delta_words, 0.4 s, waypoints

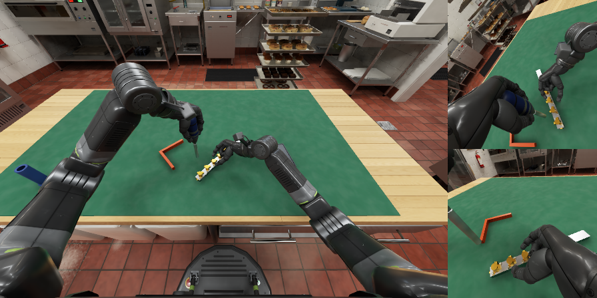R -33 510 381, -67 70 -25, -27 7 96, 23, tips 15 20 125, 15 74 126, 6 43 74, -10 41 66, -21 39 59. L -99 338 353, 0 100 0, -50 -1 -86, 25, tips 19 -24 125, 23 -65 126, 5 -63 124, -10 -43 56, -22 -42 51. Base. Head 0 46. Camera 588, 0 76 65, 100 0 0

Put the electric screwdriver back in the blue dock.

R right 0 tipaway 0 open 1t500499499i500499500m500500500r500500500l500500500 L up 3 tipaway 0 close 15t501468489i499519494m501513494r500500500l500500500 B500501500
